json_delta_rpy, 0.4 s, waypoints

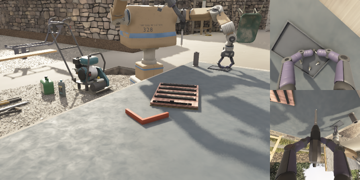R 530 -47 1120, 27 53 -80, -89 46 0, 22, tips 0 -19 146, 0 20 145. L 433 403 761, -20 7 -98, 34 94 0, 9, tips 0 13 129, 0 -12 130. Base. Camera 1783 -871 1196, -87 37 -33, 39 92 0

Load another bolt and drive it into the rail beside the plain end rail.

{"right": {"position": {"x": 0.0, "y": 0.1, "z": 0.5}, "rotation": {"roll": 0.0, "pitch": 0.1, "yaw": 0.0}, "grip": 0.06, "thumb": {"thumb_x": 0.0, "thumb_y": 31.5, "thumb_z": -16.3}, "index": {"index_x": 0.0, "index_y": -45.0, "index_z": -29.5}}, "left": {"position": {"x": 0.4, "y": 0.1, "z": -0.7}, "grip": 0.00, "thumb": {"thumb_x": 0.0, "thumb_y": -4.0, "thumb_z": 1.0}, "index": {"index_x": 0.0, "index_y": 4.0, "index_z": 1.0}}}
